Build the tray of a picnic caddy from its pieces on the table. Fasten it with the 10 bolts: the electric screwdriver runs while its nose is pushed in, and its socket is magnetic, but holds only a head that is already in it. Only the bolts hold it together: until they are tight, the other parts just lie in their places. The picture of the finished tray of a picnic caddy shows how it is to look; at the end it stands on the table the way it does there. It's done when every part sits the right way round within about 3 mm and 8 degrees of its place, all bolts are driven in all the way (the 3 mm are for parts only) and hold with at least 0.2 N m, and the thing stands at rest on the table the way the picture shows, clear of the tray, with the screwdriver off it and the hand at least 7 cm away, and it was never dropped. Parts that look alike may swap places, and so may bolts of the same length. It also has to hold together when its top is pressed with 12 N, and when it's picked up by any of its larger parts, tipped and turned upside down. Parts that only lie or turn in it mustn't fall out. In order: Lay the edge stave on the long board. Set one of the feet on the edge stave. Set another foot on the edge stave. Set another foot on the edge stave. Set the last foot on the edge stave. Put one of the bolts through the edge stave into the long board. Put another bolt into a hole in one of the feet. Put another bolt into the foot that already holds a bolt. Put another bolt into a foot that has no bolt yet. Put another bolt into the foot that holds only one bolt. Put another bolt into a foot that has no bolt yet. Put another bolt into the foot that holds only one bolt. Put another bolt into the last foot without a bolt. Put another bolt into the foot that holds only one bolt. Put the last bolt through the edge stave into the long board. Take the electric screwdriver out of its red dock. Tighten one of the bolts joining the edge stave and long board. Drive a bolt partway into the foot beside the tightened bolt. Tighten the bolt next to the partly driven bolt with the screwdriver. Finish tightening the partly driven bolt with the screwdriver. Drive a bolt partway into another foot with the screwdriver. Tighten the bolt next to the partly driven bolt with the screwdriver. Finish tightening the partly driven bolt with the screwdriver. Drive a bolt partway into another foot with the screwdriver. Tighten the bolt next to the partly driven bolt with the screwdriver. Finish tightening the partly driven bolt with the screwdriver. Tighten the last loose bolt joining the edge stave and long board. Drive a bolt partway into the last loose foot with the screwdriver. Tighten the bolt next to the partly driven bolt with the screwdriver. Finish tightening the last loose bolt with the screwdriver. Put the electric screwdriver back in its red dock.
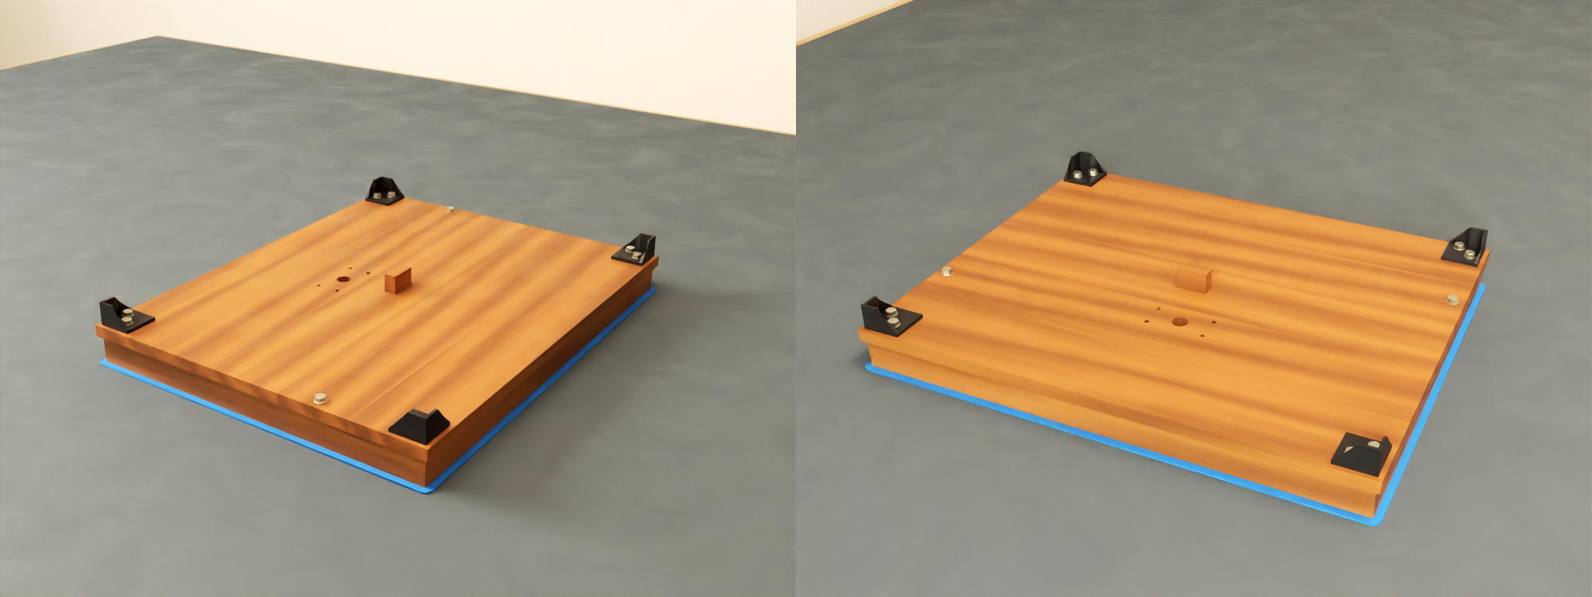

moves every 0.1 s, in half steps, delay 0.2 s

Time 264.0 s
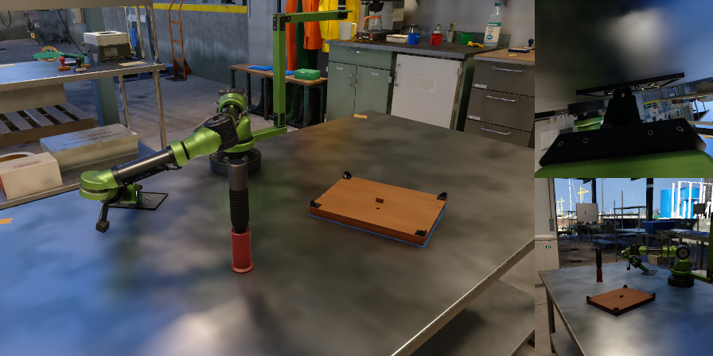C524 R411630513512556582401500514006e472579497

R538466486489470465500
R554474483488464458500e547446509
R562480482488464458500
R568484483488464458500
R572484482488462460500
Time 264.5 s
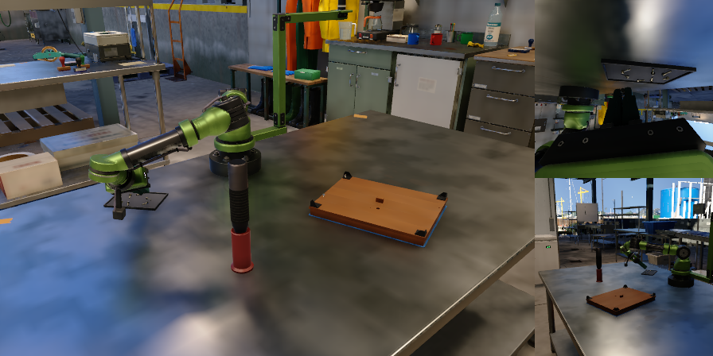C524 R418621510509560579403524493006e480566499

R578486481488462462500
R580490482488462462500
R582490484491462463500
R585490485491464463500
R585492487491464465500
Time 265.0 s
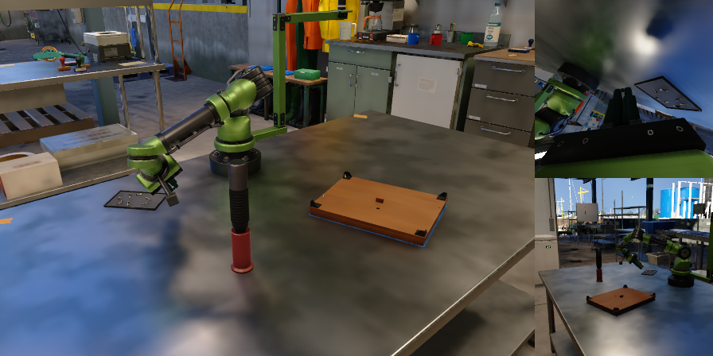C524 R441617505505567574432557453006e496548508

R587494489491462467500
R590494490491462467500
R593494494491462467500
R593496496494462469500e532470540
R594496500494462469500
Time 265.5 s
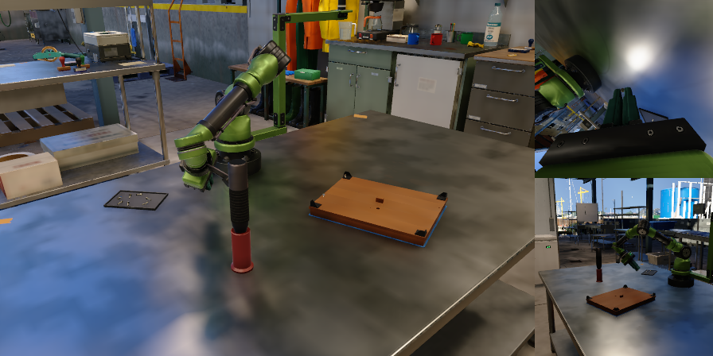C524 R466615502501572569475567430006e506536519

R592496502494462469500
R592496502494462471500
R593498506494460471500
R593498508494460471500
R592498512495460473500
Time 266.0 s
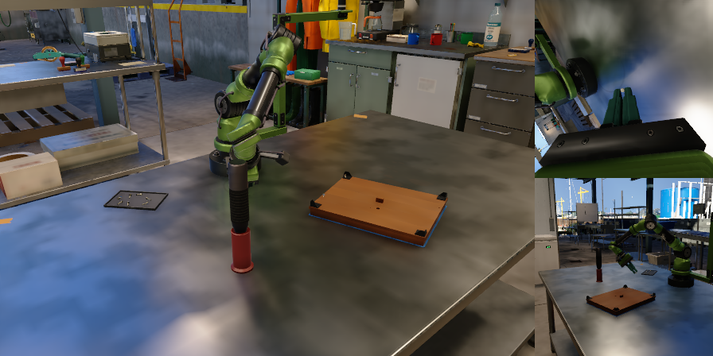C524 R489614502497576565518564425006e511530527

R593498514495458473500
R593498518497458472500
R592500521497458472500
R590500523497458474500e520496529
R587500526497456474500
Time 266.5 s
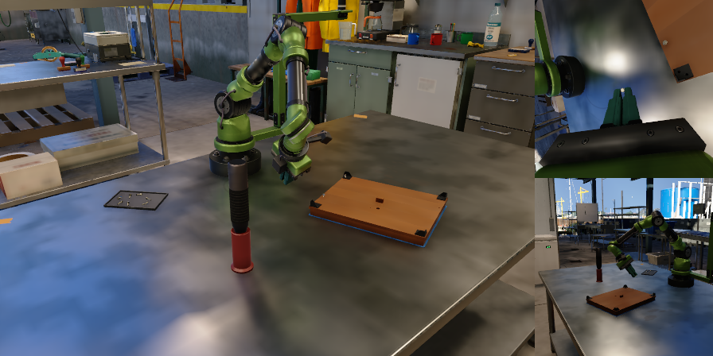C524 R518614506493581559565548442006e516525538

R584500532497454474500
R582500535497454474500
R580502535497452474500
R577504538499452476500
R573504541499450476500
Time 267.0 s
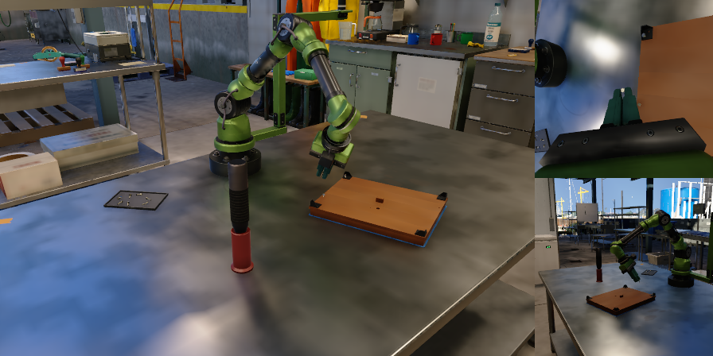C524 R542614514489584552593527477006e521525545

R570508543499450476500
R559512541500452478500
R546516536500456480500
R529522525501466485500
R515528513500478492500
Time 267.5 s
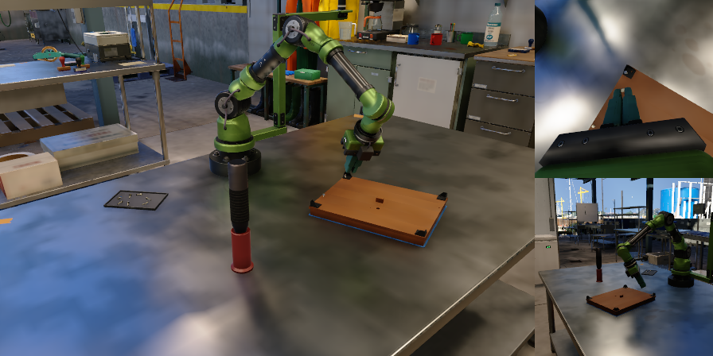C524 R559616524484587546598508519006e524526548

R505522505501488496500
R502512502
hold
hold
hold
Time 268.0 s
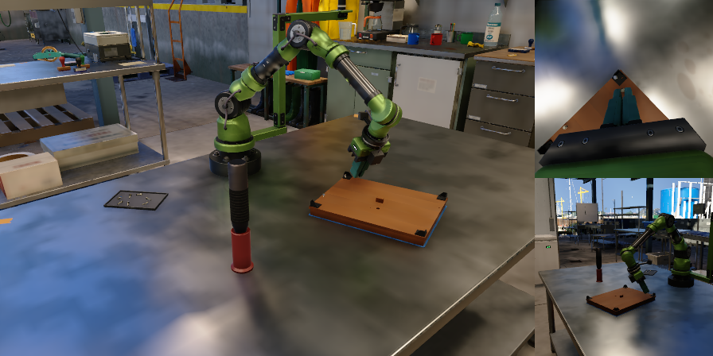C524 R563621528483588544593500538006e527528549

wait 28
R496502509
R490504522500500498500
R489508529
R490508522e500492518
R494508511
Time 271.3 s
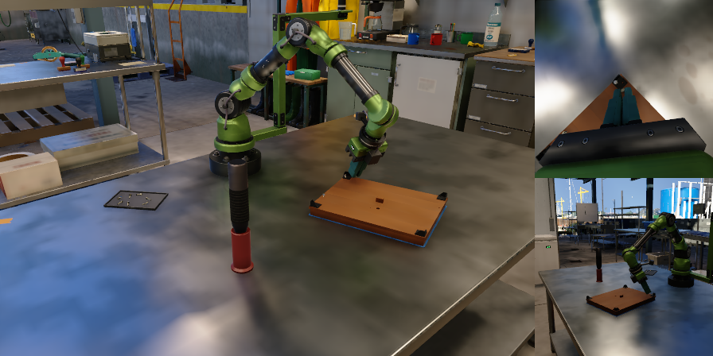C524 R562622531483589543593499537006e526527550

R499508504
R500508502
R500506500
R500504500
R500504500
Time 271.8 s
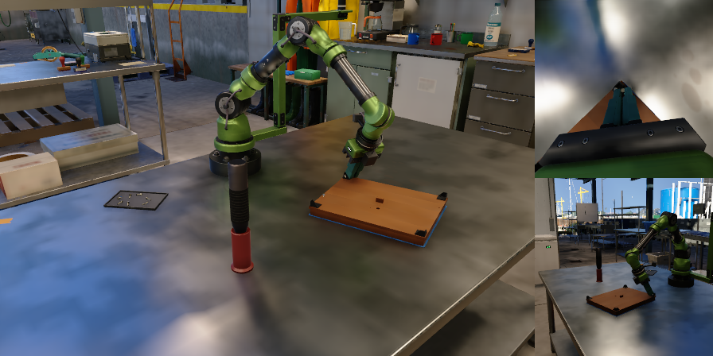C524 R561624534483589543593499537006e526526552

hold
hold
hold
hold
R500500500500500498500
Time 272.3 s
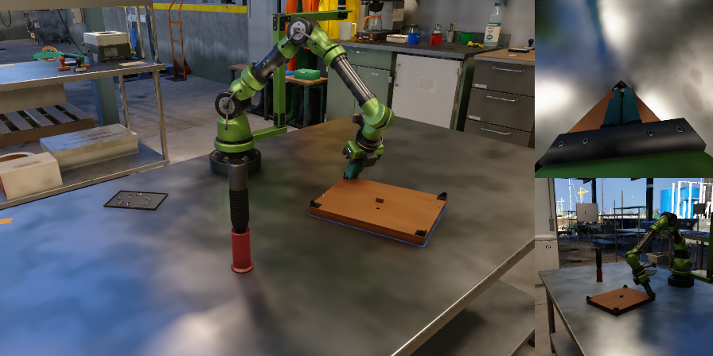C524 R561625534483589543593499537006e527527552

hold
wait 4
R502500500
hold
R502500500500500500515
R502500500500500500505
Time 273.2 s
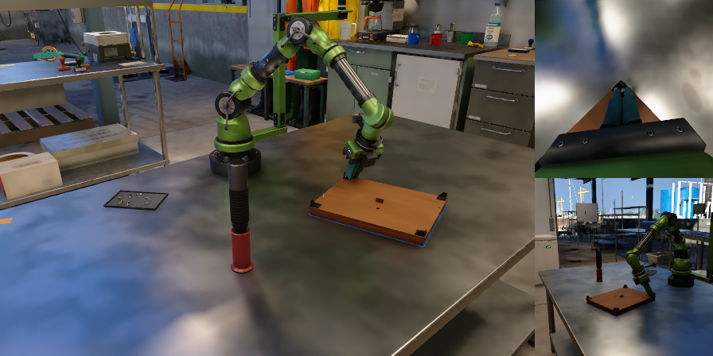C524 R561625534484589543593498537006e526526552

hold
hold
hold
hold
hold
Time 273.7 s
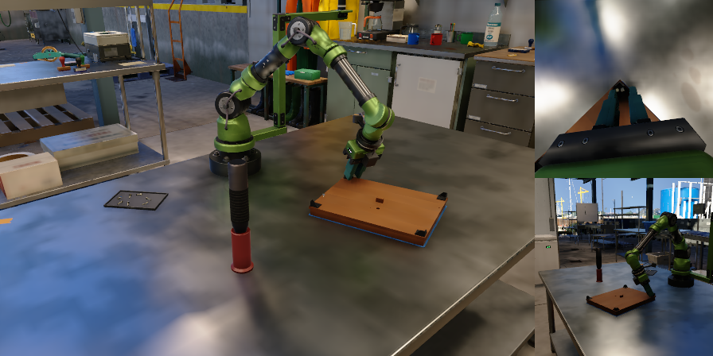C524 R562625533484589543593498537014e527527552

hold
hold
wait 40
R498492498500504502500
R495474497499508504500
R487466486495520507500
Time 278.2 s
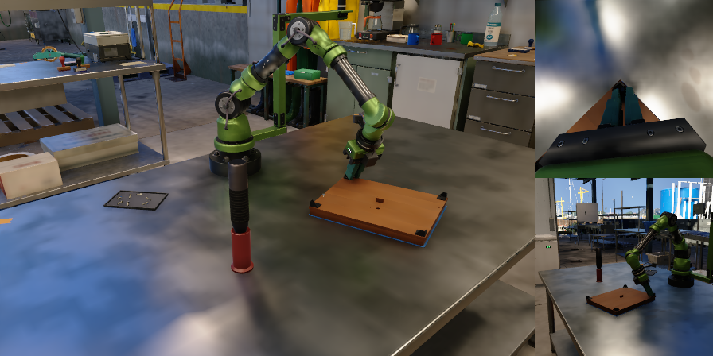C524 R562625534484589543593499537011e526526552

R468472472493536514500
R451480461492548520500
R442486452492552522500
R435492452492552520500
R431494452492550520500
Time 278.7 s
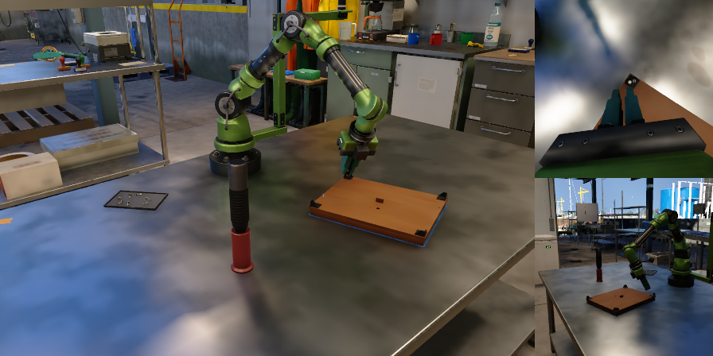C524 R553618526487589543599512507011e521522552

R428496453494548520500
R424496454494548520500
R420496457494548520500
R417498459494548520500
R415498462494546520500
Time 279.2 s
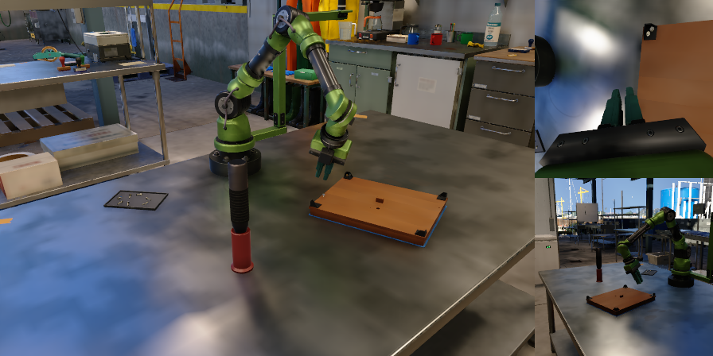C524 R535616515490590542589527463011e518520550

R412498466495546517500e493502485
R411498471495546517500
R411500473496544519500
R407500473498544519500
R406500478497544517500
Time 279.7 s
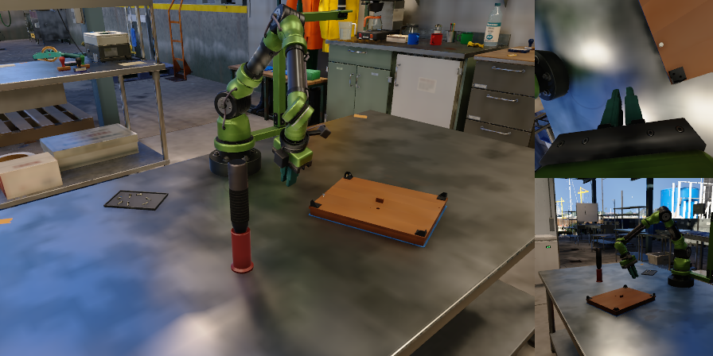C524 R509615504494591541554538425011e514520544

R405500482495544517500
R406500486495546517500
R404500490497546517500
R405502492500544518500
R405500496500544518500
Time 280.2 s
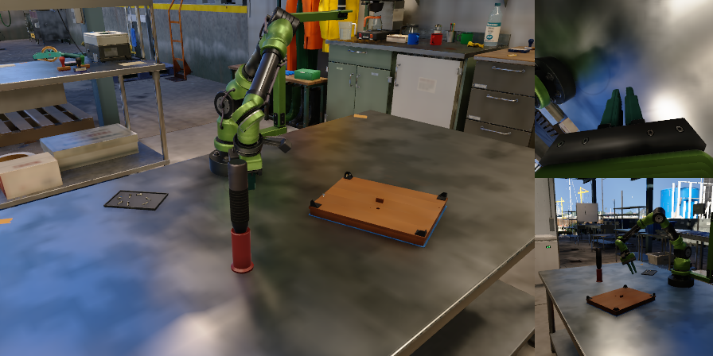C524 R485615499497591540515540410011e510522537

R406500500497544517500
R407502504497544517500
R406502508500546518500
R406502510500546518500
R407502514499546516500e469530457
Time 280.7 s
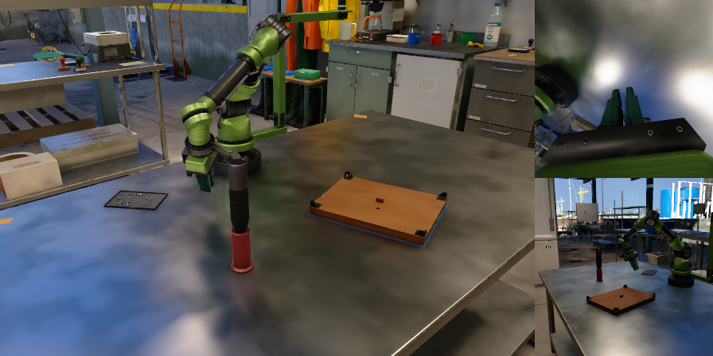C524 R456616499500592540464537414011e503528524

R408502518499546516500
R409504524500546518500
R411504526502548518500
R414504529502548518500
R417504533502548518500
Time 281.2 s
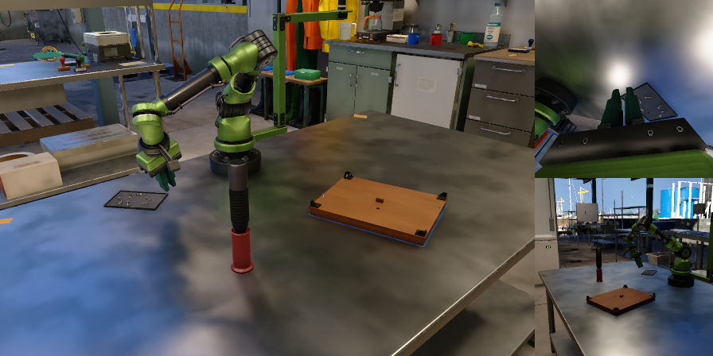C524 R430616505503592539425528440011e491536513

R419504534502550520500
R423506535502550520500
R428508539504552520500
R436512537503552518500
R445514533503548518500
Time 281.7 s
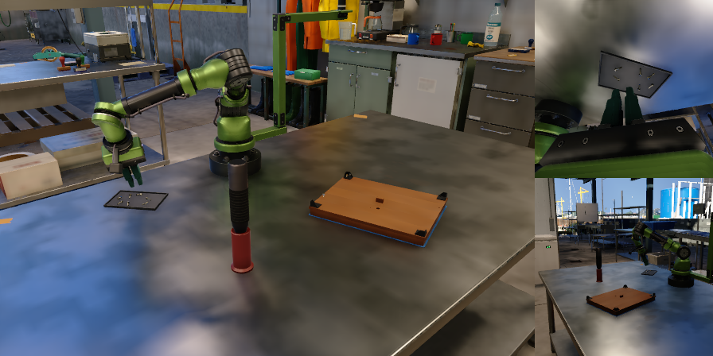C524 R410618513506592539403515479011e479543507

R460518524503538516500
R476526515502526510500
R489526506501514506500
R496518501
hold
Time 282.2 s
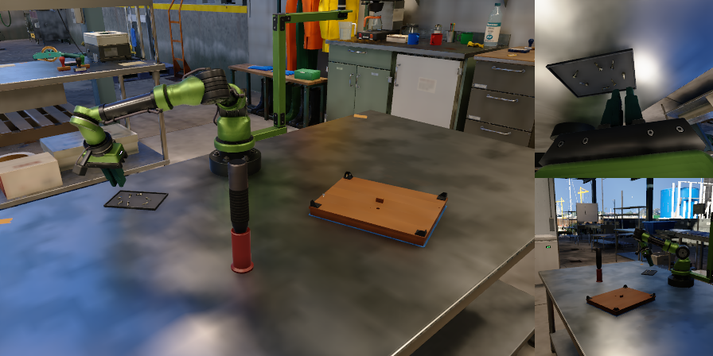C524 R397622521509592539402501519011e468553502

R502502500498500500500
hold
hold
hold
hold
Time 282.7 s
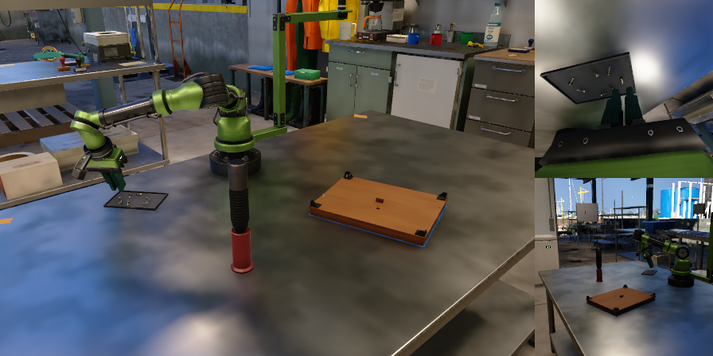C524 R396625521508592539402500521011e467555502

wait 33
R500502498514502497500
R500504498533502491500
R500506498545502489500
R499506496545502489500
R499508496545502489500
R499510496545502489500
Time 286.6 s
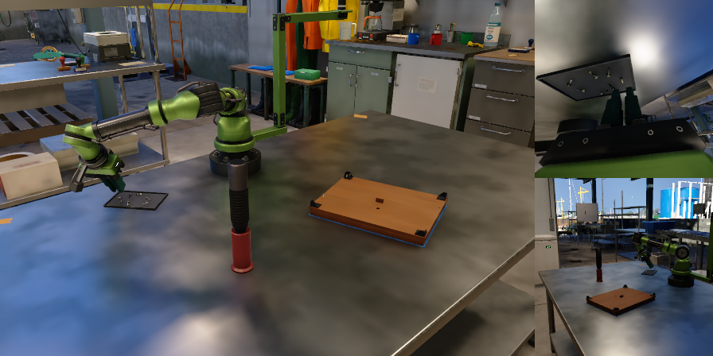C524 R396625520513581557403500522011e463561500

R499512496533502493500
R500514500518500497500
R500512502508500498500
R498508500
hold
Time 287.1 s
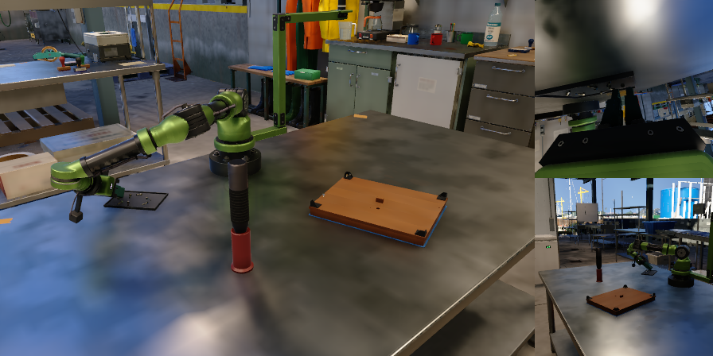C524 R396628519520557580403500524011e454573500

R500504500500500500489
hold
hold
hold
hold
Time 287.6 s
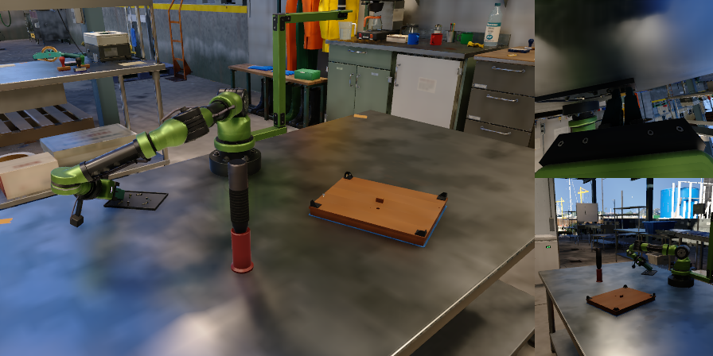C524 R396630519520556581403499524006e454575501

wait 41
R502488498498500500500
R505466495494498501500
R524452487484496503500
R550452474473492505500e584440494
R572458463467488507500
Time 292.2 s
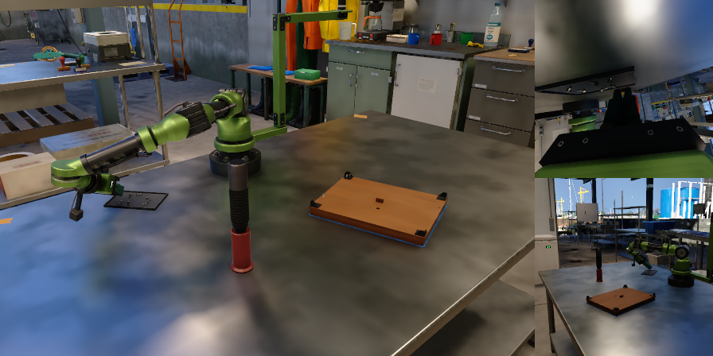C524 R398623518518561577403500523006e458568500

R584466461467488507500
R590474460471492506500
R592478459472492503500
R592482461474492501500
R595486463476494501500
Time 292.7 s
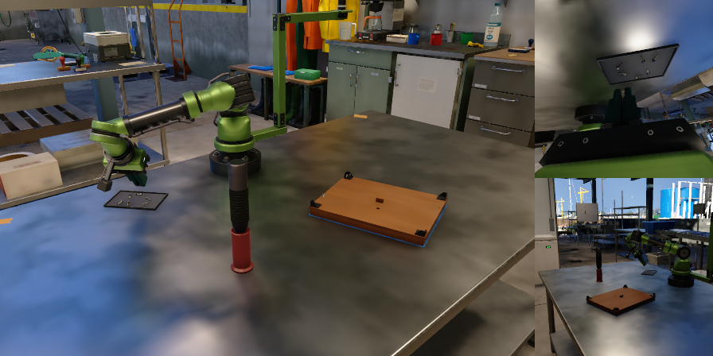C524 R419615508507581558401499514006e483555502

R597488463480494502500
R597490463480494502500
R599492462480494500500e581492547
R601492464480494500500
R599494464482494500500
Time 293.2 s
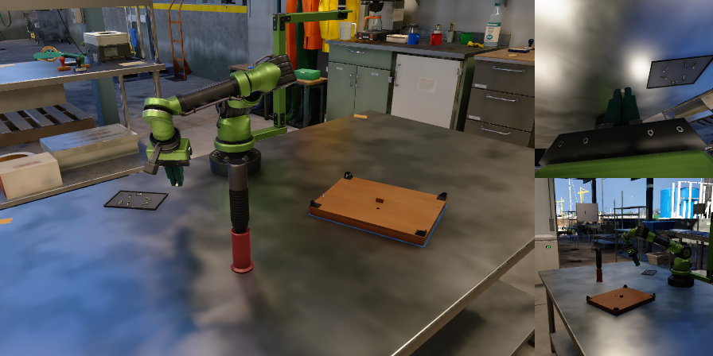C524 R445612498502592539400499507006e508547513

R597494465482494500500
R597494467482494500500
R599496466484496499500
R602498468484496499500
R602498470484494499500
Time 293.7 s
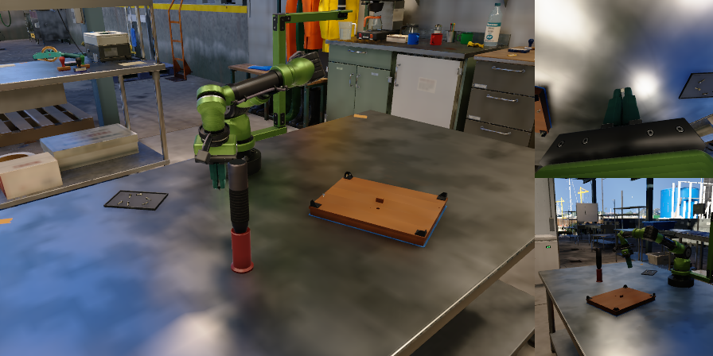C524 R476610487500598520400499501006e530548531

R600500472484494499500
R601502474484494499500e542536549
R603502474481494498500
R603502474483496497500
R603502476484496499500
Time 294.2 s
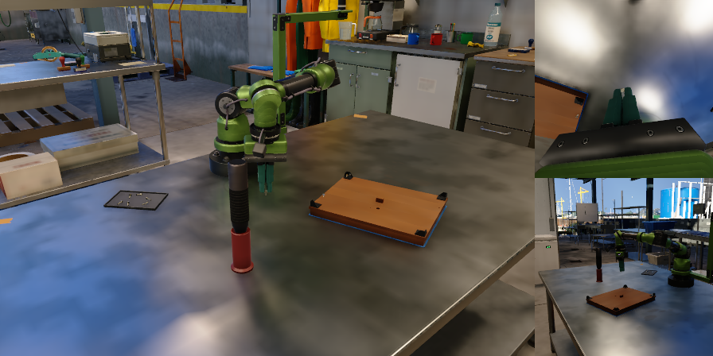C524 R504610479499600503400499495006e542556545

R603504476484494499500
R603504476483494497500
R603504476483494497500
R602506478481494498500
R602506478481496496500e512552518
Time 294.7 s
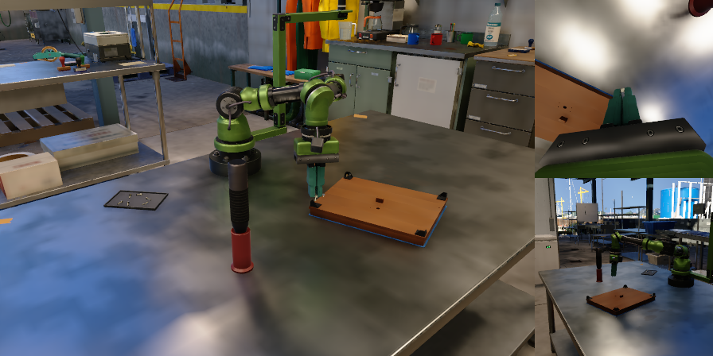C524 R533611472501599488401499490006e548567554

R602508480483496495500
R602510480483494497500
R602510480481494498500
R602510480479494496500
R597514483478494494500
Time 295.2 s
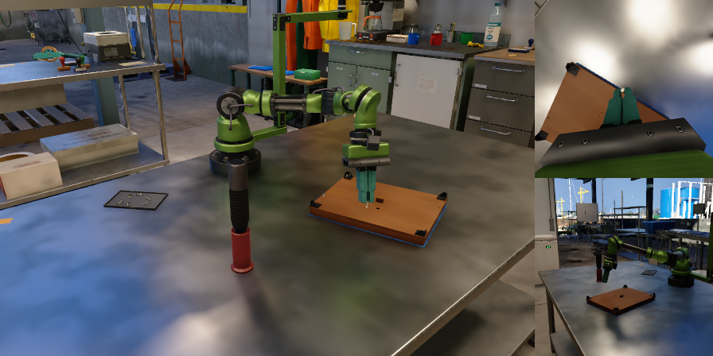C524 R559613467504596473401500486006e550577557

R587518485478494494500e498542500
R565524487483494495500
R535532491487496496500
R515528495
R504516499
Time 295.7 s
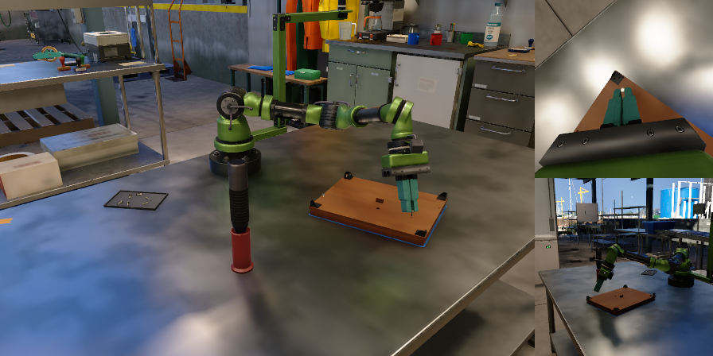C524 R582619463509589456402500480006e550589558

hold
hold
hold
hold
hold
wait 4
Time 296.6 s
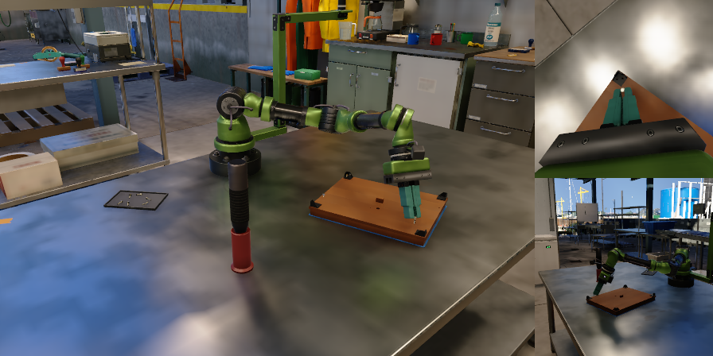C524 R583621463510589456402501480006e550590558

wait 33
R500502498
R503504485
R504506471
R505508475498500500500
R503510483
R500510492
R500508498
